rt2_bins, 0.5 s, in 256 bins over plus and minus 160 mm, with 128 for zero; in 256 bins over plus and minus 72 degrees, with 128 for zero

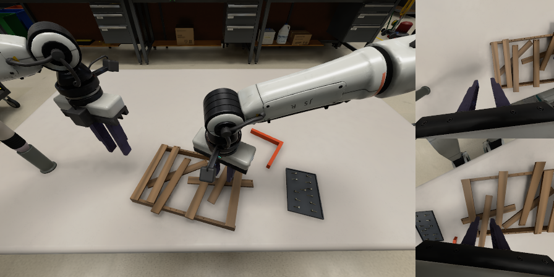R 397 -45 78, 14 -8 -99, 49 87 0, 31. L 439 245 145, -1 0 -100, -25 -97 0, 36. Base. Head 0 48. Camera 149 0 507, 67 0 -74, 0 -100 0

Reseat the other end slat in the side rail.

0 132 129 111 128 128 128 194 128 128 128 128 128 128 184 128 128 128 128 128
